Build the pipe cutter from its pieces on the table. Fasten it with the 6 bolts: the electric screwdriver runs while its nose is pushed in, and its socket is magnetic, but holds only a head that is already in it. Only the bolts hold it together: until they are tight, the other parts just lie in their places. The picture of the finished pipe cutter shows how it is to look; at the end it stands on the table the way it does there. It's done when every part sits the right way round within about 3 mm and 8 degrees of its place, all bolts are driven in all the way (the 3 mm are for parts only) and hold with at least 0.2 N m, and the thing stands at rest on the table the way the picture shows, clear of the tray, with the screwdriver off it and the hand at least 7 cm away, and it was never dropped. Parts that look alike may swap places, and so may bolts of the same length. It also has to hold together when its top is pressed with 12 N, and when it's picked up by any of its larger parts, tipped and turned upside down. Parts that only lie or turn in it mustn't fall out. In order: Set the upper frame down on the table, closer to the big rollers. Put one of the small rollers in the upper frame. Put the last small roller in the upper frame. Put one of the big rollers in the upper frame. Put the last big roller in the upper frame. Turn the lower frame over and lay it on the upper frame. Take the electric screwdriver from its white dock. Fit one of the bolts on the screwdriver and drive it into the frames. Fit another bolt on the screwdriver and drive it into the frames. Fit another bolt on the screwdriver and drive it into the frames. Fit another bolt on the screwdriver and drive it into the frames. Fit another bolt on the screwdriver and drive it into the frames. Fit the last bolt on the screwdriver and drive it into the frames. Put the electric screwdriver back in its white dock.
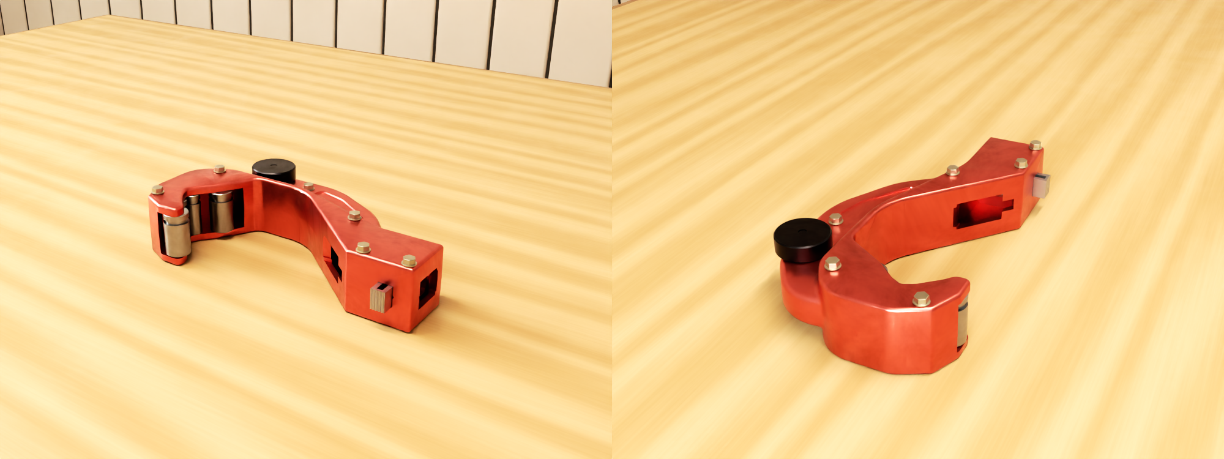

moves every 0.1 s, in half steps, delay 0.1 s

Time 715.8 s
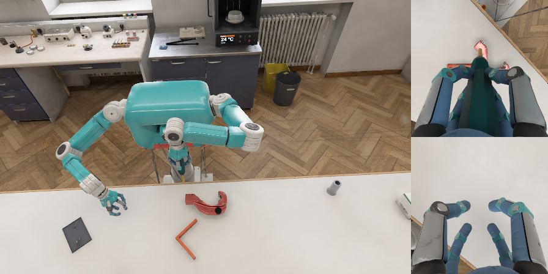C549 R384776379536593491410537522041t500473624i527500623m500527623r473500623e318736436 L466714400498600501501499600023t500519622i518500622m500483622r481500622e537676404

R403500482512522516500t500497500i503500500m500503500r497500500 Li473498483m503525485r526498484
R404502481509522517500 Li473498483m503525485r526498484
R404502481508522518500t500497500i503500500m500503500r497500500 Li473498483m503525485r526498484
R404502481509522517500 Li473498483m503525485r526498484
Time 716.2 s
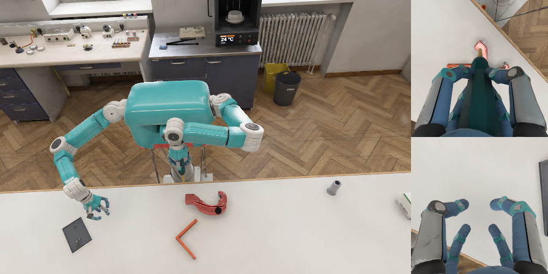C549 R363777374523597493411524539046t500470624i530500623m500530623r470500623e313729439 L466714400498600501501499600023t500519622i518500622m500483622r481500622e537676404

R404502481509524517500t500497500i503500500m500503500r497500500 Li473498483m503525485r526498484
R403504479506524517500e496488502 Li473498483m503525485r526498484
R407504480505522518500t500498500i503500500m500503500r497500500 Li473498483m503525485r526498484
R416502483504520517500 Li473498483m503525485r526498484
